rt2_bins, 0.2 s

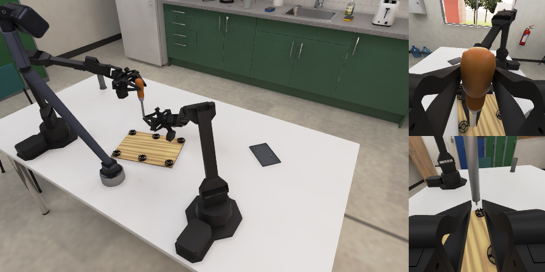R 286 39 899, -9 97 -24, 100 9 -2, 16. L 287 36 1069, 1 -99 -17, -100 -1 1, 36. Camera -491 -757 1633, 68 40 -62, 52 -86 0

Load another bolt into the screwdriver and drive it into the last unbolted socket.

0 127 124 125 127 128 129 194 128 128 128 128 128 128 130
